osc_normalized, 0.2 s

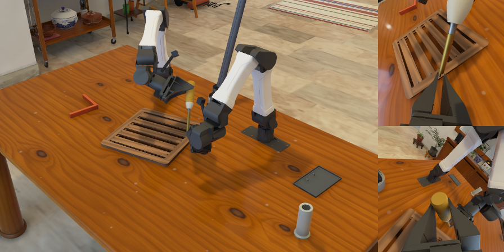R 228 57 198, -43 82 -37, 47 56 68, 31. L 323 145 74, 1 -74 -67, -84 35 -40, 12. Camera 1321 1198 1026, -58 -61 -54, -72 69 -2

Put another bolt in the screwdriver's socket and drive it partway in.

[-0.010, -0.008, -0.010, -0.004, 0.007, 0.001, 0.44, 0.001, 0.027, 0.021, 0.001, 0.001, -0.006, 0.67]
